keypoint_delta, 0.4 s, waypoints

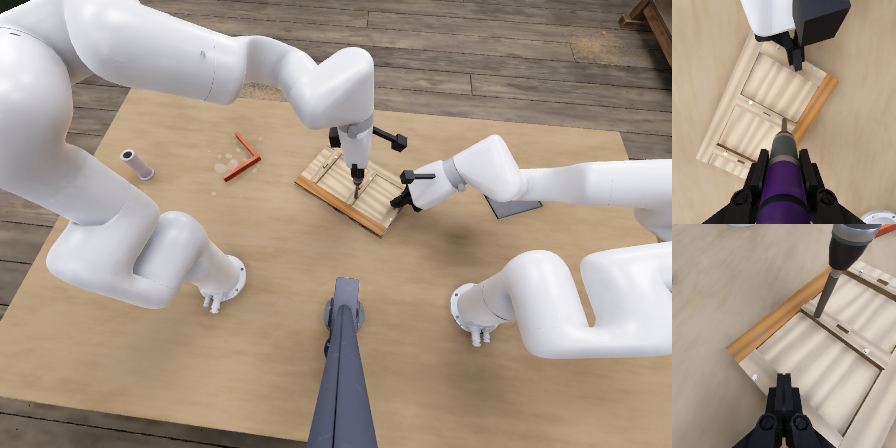R 177 727 400, -70 70 -10, -15 0 99, 0. L 54 600 432, 11 99 -1, -12 1 -99, 29. Camera 785, 0 91 41, 100 0 0

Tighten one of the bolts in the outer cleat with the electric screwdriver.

R500502500500500496499500505 L500498500503500529497500471
